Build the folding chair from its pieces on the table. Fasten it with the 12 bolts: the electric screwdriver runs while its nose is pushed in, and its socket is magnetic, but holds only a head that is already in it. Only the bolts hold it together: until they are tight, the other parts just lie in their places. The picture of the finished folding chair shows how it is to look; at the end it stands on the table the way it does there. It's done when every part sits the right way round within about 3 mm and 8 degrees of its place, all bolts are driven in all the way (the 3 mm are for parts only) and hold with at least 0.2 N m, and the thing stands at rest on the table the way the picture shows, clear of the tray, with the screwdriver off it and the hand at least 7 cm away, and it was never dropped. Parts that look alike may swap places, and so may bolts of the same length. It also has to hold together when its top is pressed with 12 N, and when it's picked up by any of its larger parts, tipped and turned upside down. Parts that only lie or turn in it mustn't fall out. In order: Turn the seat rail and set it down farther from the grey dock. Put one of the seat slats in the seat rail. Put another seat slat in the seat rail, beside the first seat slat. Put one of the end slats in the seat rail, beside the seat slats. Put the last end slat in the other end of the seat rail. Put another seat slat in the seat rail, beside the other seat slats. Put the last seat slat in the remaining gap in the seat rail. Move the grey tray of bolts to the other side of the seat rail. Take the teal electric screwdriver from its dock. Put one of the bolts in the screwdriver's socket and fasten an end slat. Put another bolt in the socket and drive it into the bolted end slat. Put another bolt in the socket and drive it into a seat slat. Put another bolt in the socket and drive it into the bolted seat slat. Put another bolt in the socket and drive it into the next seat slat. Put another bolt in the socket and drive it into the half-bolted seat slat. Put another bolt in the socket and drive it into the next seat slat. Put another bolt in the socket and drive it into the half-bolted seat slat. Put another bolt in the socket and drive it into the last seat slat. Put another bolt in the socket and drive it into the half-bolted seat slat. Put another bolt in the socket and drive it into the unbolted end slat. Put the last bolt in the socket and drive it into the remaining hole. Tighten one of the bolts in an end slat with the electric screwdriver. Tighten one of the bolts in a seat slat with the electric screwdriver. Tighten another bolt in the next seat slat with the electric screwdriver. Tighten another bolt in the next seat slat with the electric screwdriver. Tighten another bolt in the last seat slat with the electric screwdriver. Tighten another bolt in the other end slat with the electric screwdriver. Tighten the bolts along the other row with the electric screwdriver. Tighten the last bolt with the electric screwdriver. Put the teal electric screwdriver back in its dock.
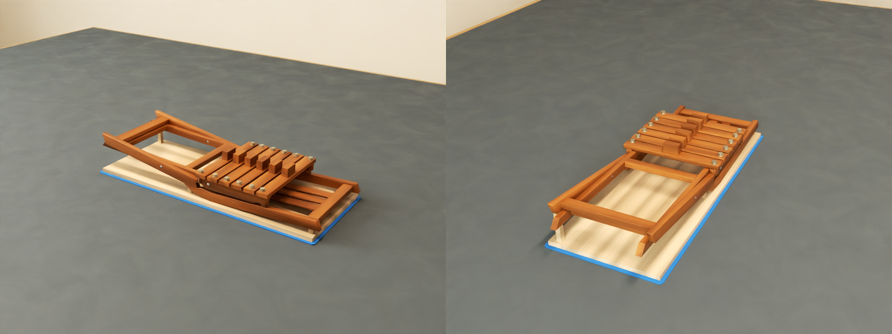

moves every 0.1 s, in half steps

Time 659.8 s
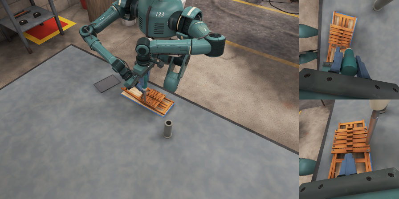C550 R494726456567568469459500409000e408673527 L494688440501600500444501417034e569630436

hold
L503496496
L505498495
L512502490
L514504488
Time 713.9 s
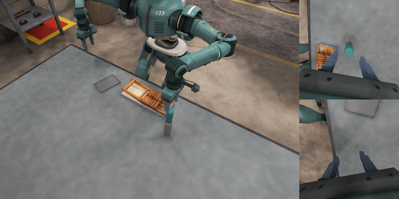C550 R406694525500600500458500409060e391643599 L524676391500600501444501417060e581631437

hold
hold
hold
hold
hold
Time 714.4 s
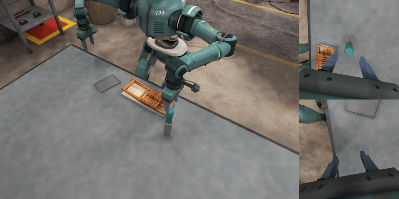C550 R406694525500600500458500409060e391643599 L524676391500600501444501417060e581631437

hold
hold
hold
hold
hold
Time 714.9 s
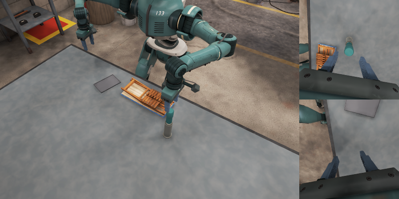C550 R406694525500600500458500409060e391643599 L524676391500600501444501417060e581631437

done
